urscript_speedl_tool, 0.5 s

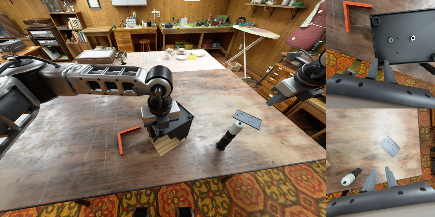R 423 275 306, 16 94 30, 95 -23 22, 27. L -9 349 222, 0 100 0, 97 0 26, 18. Base. Head 0 46. Camera 560, 0 72 70, 100 0 0

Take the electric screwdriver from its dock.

speedl(in_tool([0.000, 0.000, 0.000, 0.00, 0.00, 0.00]), a=5) # right
rq_move(193) # right
speedl(in_tool([0.000, 0.000, 0.002, 0.00, 0.00, 0.00]), a=5) # left
rq_move(180) # left
set_base([0.000, 0.000, 0.000])
set_head([0.00, 0.00])
